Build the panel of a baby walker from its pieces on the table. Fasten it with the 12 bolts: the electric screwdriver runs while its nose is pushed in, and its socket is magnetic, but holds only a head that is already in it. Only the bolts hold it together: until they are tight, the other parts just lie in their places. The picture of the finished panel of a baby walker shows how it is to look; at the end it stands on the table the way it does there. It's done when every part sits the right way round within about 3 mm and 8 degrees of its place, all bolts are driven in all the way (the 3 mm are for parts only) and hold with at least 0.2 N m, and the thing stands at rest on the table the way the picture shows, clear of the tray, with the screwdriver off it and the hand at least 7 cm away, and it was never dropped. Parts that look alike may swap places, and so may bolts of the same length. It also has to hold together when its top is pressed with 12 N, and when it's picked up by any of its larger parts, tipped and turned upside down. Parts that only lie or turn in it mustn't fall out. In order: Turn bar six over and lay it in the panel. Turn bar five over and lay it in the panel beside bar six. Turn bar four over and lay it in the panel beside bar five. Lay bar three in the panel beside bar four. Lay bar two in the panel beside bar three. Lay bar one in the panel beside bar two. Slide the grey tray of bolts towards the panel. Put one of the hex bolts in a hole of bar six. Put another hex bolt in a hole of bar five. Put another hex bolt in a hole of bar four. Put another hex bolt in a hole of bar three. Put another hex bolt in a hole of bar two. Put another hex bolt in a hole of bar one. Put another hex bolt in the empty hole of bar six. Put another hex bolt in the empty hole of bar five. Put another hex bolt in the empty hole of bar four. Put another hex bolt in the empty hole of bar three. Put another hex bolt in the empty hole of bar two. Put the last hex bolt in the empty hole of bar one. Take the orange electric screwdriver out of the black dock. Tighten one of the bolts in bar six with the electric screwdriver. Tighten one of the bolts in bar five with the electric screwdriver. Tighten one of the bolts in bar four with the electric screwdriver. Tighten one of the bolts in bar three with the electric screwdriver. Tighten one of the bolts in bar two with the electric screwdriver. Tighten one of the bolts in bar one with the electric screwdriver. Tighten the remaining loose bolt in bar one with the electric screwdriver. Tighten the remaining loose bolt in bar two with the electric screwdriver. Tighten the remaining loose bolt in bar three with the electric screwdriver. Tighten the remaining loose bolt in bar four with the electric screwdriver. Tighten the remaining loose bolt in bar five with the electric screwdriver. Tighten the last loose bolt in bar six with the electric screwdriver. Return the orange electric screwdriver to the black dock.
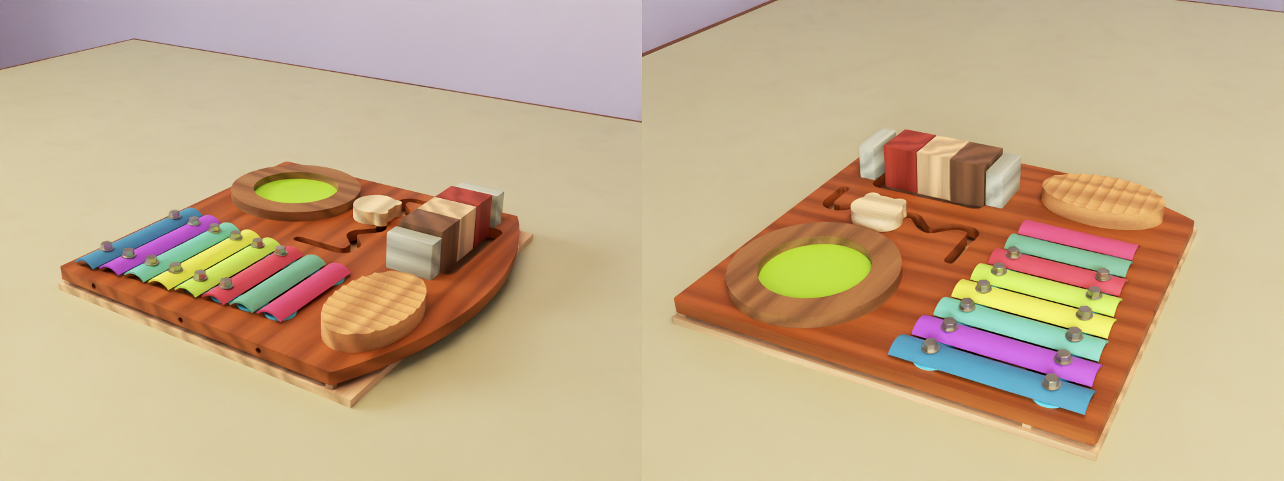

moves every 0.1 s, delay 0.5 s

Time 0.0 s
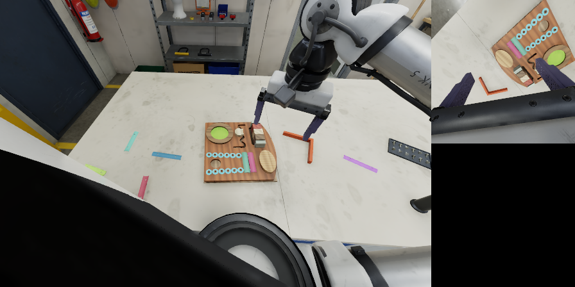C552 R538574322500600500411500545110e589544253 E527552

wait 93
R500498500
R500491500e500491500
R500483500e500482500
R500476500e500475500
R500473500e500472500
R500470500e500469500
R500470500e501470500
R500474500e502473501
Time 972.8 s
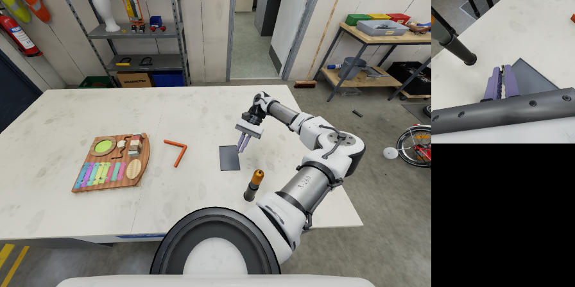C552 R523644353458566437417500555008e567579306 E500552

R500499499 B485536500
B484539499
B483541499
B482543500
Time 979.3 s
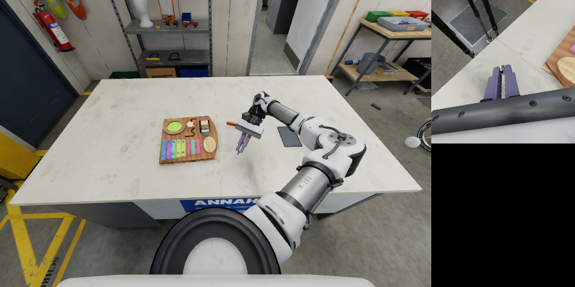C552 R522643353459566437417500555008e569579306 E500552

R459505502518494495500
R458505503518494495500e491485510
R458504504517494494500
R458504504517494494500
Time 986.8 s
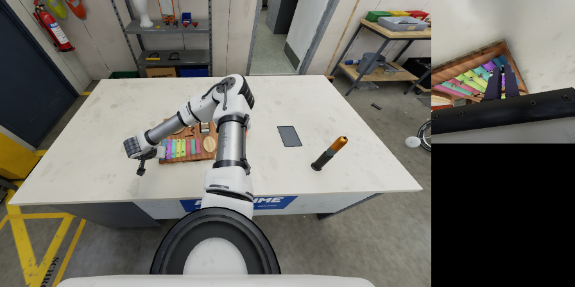C552 R432660360503589546400500506008e509564340 E500552

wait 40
R500501500
R499501500
R499502500
R499504500
R499505500
R500500500
R500500500
hold
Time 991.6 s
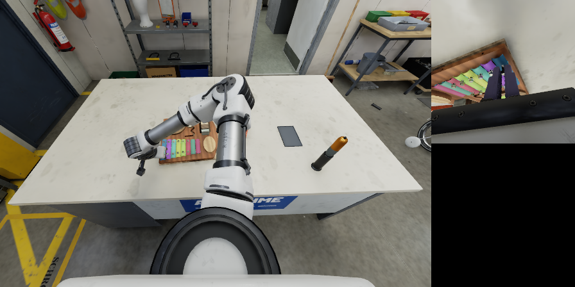C552 R432660361503589546400500506008e508564341 E500552

hold
hold
hold
hold
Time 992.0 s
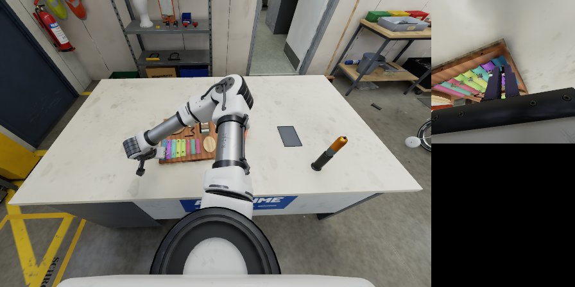C552 R432660360503589546400500506008e508564340 E500552

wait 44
R500498501
R501497502
hold
R500500501
R500501500
R500502500
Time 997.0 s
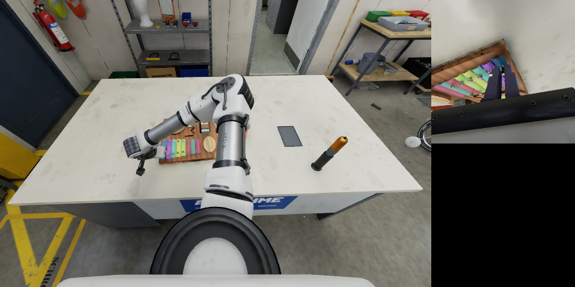C552 R432660361503589546400500506008e508564340 E500552

R500503500
hold
R500502500
hold
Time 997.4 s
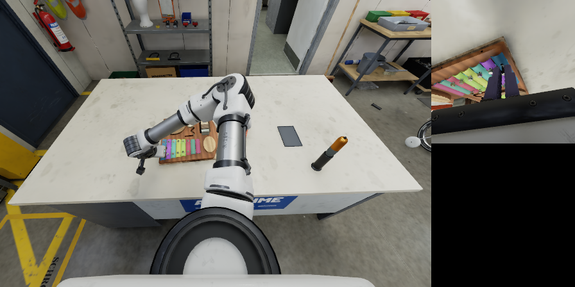C552 R432660361503589546400500506008e509563340 E500552

R500503500
R501504500
R501501500
hold
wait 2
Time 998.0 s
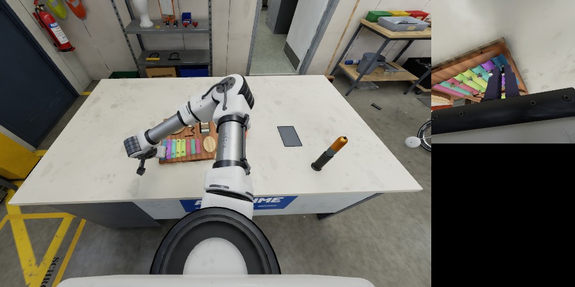C552 R432660361503589546400500506008e508564341 E500552

hold
hold
hold
hold
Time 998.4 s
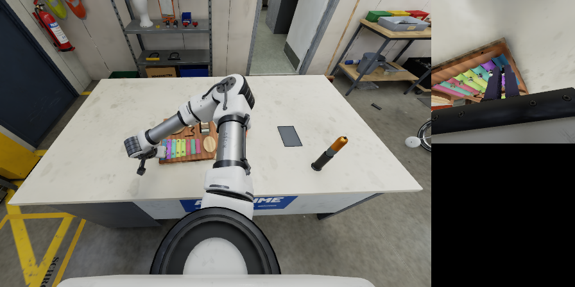C552 R432661361503589546400500506008e509564340 E500552

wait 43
R501501501
hold
R500502500
hold
hold
R500501500
R500503500
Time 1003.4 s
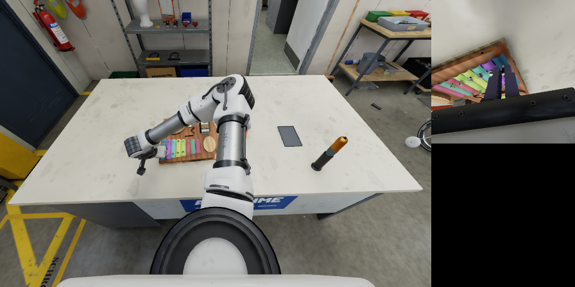C552 R433661361503589546400500506008e509564340 E500552

R499503500
R499503500
hold
R500502499
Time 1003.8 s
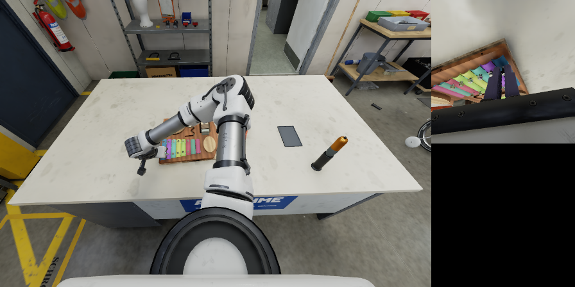C552 R432661361503589546400500506008e509564341 E500552

R500503500
R500500500500500500500
hold
hold
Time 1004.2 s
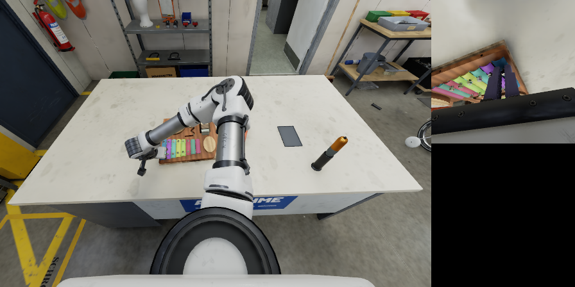C552 R432662361503589546400500506008e508565341 E500552

hold
hold
hold
hold
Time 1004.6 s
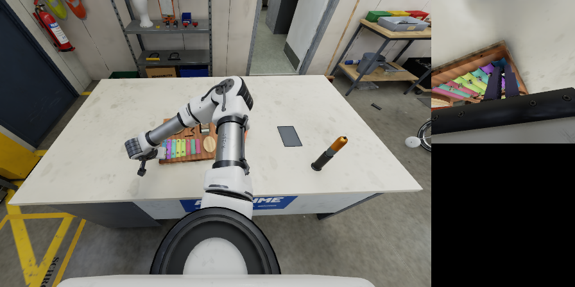C552 R432662361503589546400500506008e508565341 E500552

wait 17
R500499500
hold
R500499499
hold
hold
R500501500
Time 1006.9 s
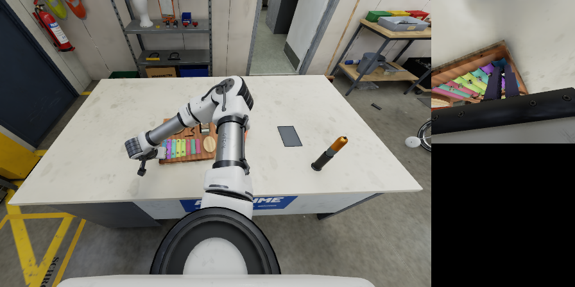C552 R432662361503589546400500506008e508565341 E500552

hold
hold
hold
hold
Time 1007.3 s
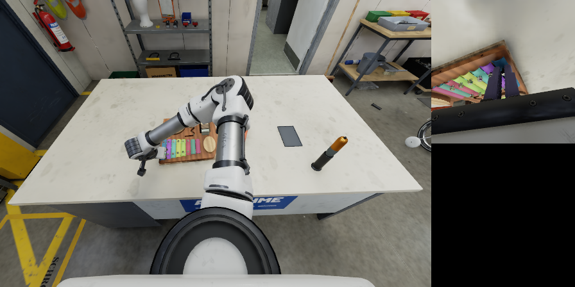C552 R432662361503589546400500506008e508565341 E500552

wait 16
R500499499
hold
hold
hold
hold
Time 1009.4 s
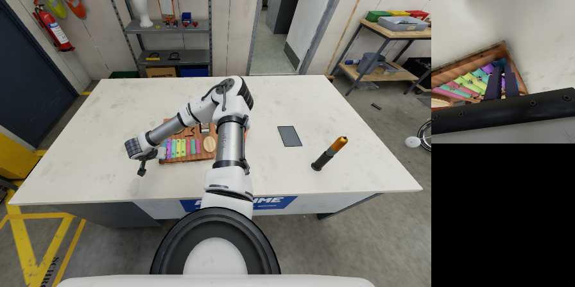C552 R432662361503589546400500506008e508565341 E500552

R500501500
R499501500
hold
hold
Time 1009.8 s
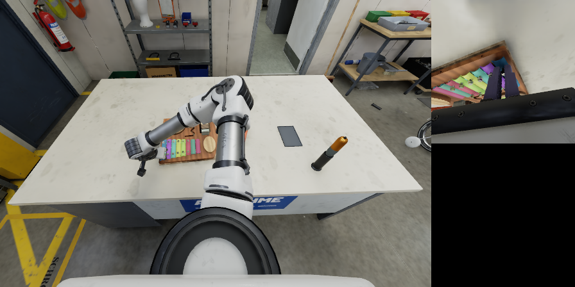C552 R432662361503589546400500506008e508565341 E500552

hold
R501500499
hold
R501500500
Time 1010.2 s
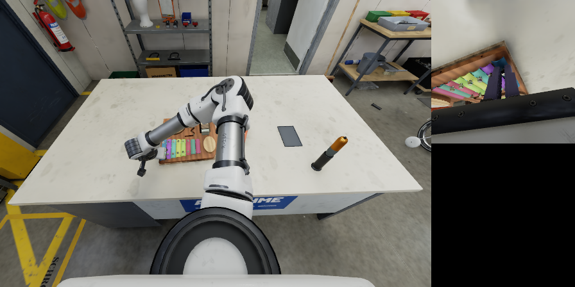C552 R432662361503589546400500506008e508565341 E500552

hold
R501500501
R500500501
R499500501
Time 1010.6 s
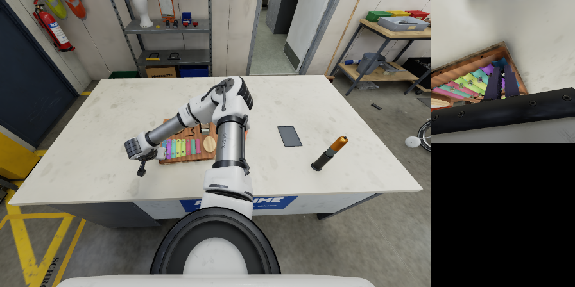C552 R432662361503589546400500506008e508565341 E500552

hold
R499500500
R499501500
hold
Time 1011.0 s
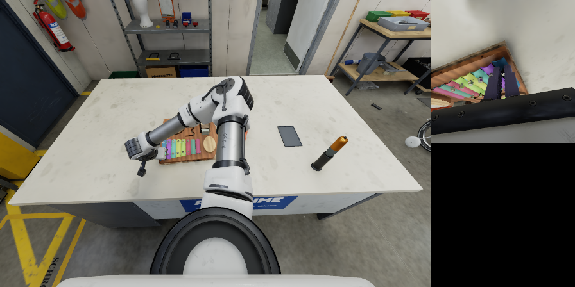C552 R432662361503589546400500506008e508565341 E500552

hold
hold
hold
hold
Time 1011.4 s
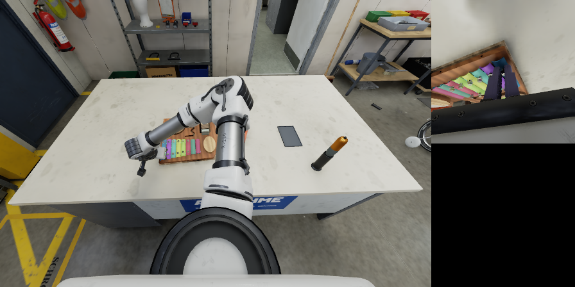C552 R432662361503589546400500506008e508565341 E500552

hold
hold
hold
hold
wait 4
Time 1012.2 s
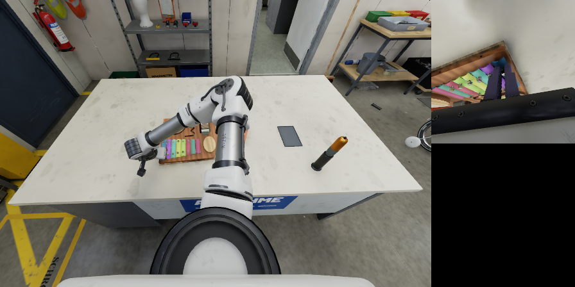C552 R432662361503589546400500506008e508565341 E500552

hold
hold
hold
hold
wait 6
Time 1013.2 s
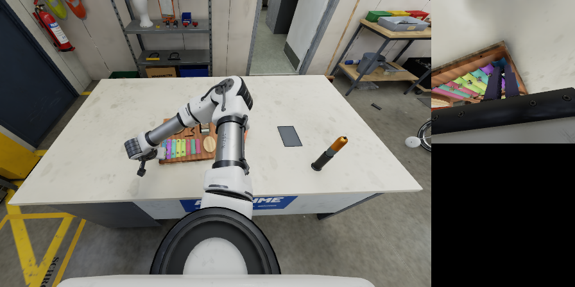C552 R432662361503589546400500506008e508565341 E500552

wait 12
R500500500
R501500500
hold
hold
hold
R500500501
hold
R499500500
hold
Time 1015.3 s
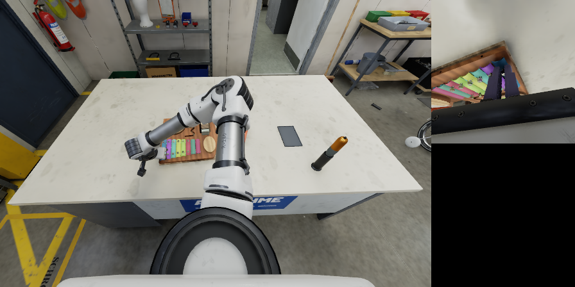C552 R432662361503589546400500506008e508565341 E500552

R500499499
hold
R500500499
R501500499
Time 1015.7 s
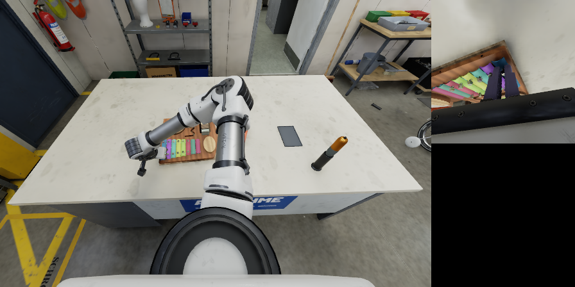C552 R432662361503589546400500506008e508565341 E500552

hold
R501500501
hold
R500500501
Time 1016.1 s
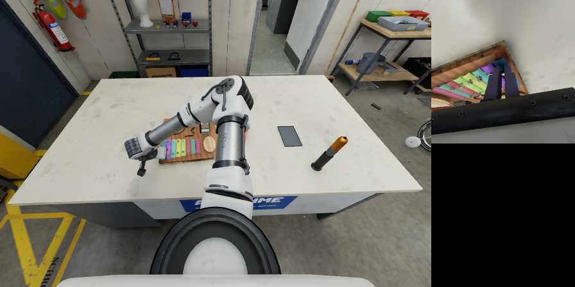C552 R432662361503589546400500506008e508565341 E500552

hold
hold
hold
hold
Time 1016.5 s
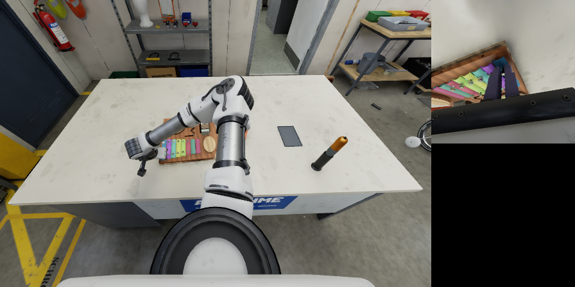C552 R432662361503589546400500506008e508565341 E500552

hold
hold
hold
hold
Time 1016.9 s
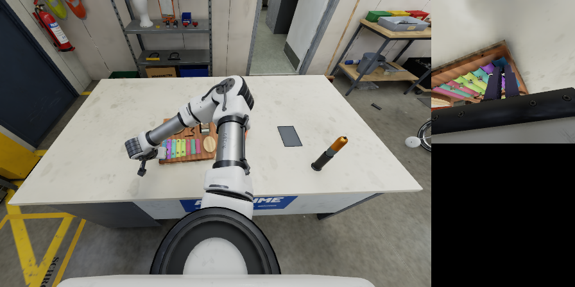C552 R432662361503589546400500506008e509565341 E500552

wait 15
R499499499
hold
R499499500
R499500501
hold
R499501501
hold
R499500500
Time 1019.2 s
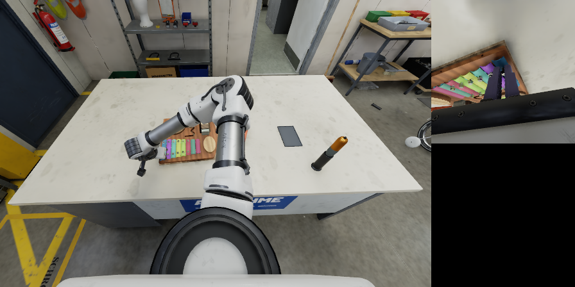C552 R432662361503589546400500506008e508565341 E500552

R499500499
R500501499
hold
R501501499
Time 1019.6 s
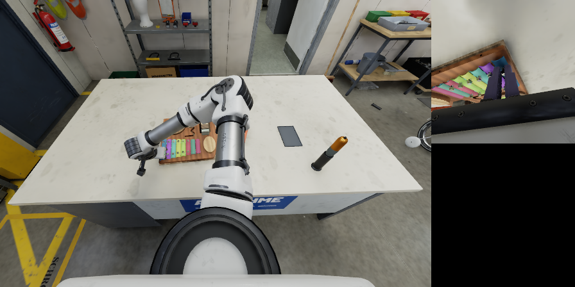C552 R432662361503589546400500506008e508565341 E500552

hold
R502501500
R501500501
R501499501
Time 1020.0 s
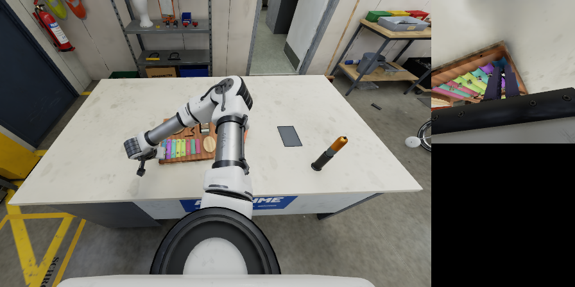C552 R432662361503589546400500506008e508565341 E500552

hold
R500500500
hold
hold
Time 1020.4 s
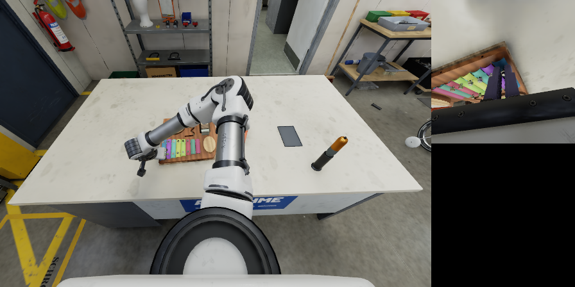C552 R432662361503589546400500506008e508565341 E500552

hold
hold
hold
hold
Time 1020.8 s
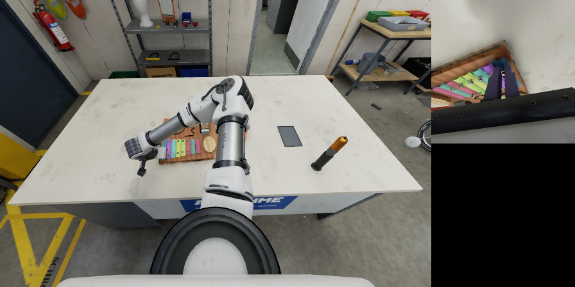C552 R432662361503589546400500506008e508565341 E500552

hold
hold
hold
hold
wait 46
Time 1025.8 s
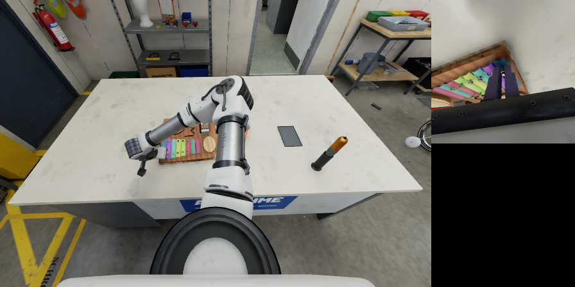C552 R432662361503589546400500506008e508565341 E500552

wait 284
R500501500
R500502500
hold
hold
R500501500
R500502500
hold
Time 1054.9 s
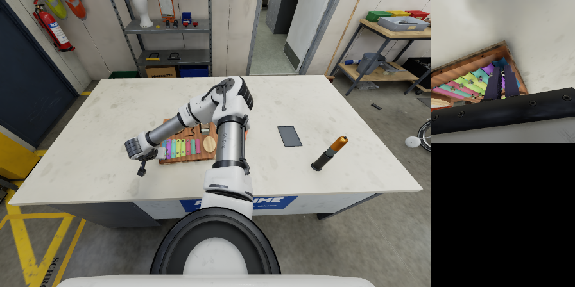C552 R432663361503589546400500506008e508565341 E500552

hold
hold
hold
hold
hold
